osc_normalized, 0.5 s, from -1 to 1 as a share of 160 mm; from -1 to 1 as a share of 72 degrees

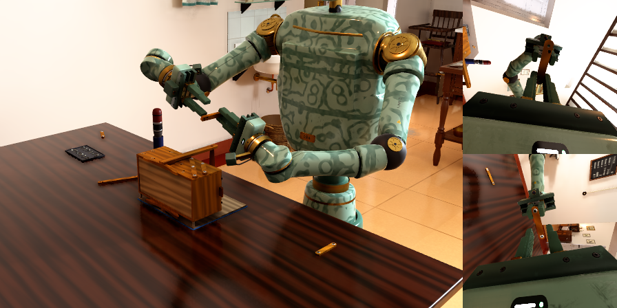R 553 -35 381, 0 93 -38, 0 38 93, 27. L 525 10 360, 0 -93 37, 0 37 93, 14. Base. Camera 1426 967 757, -65 -67 -36, -72 70 1

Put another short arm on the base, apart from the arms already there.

[0.000, 0.000, 0.000, 0.000, 0.000, 0.000, 0.51, 0.000, -0.002, 0.000, 0.000, 0.000, 0.000, 0.99, -0.009, -0.681, 0.001]
